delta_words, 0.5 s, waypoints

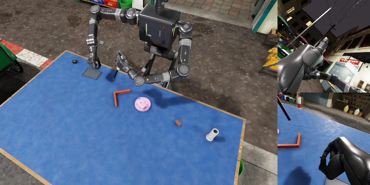R -328 937 917, 36 88 -32, -31 -21 -93, 0, tips 19 39 106, 19 51 108, 6 45 63, -10 43 56, -22 42 51. L -115 707 843, -15 -24 96, 83 49 25, 0, tips 65 -95 79, 22 -46 86, 5 -40 80, -11 -36 75, -29 -47 75. Base. Camera 1065, -1 81 59, 100 1 0

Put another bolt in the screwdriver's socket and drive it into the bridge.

R right 11 up 7 near 5 tipnear 6 cw 1 tipright 7t501505497i501494496m500500501r500500500l501499501 L left 4 up 5 away 35 tipnear 2 cw 8 tipleft 4t498499501i500501496m500499496r500500496l500500498 B500501500
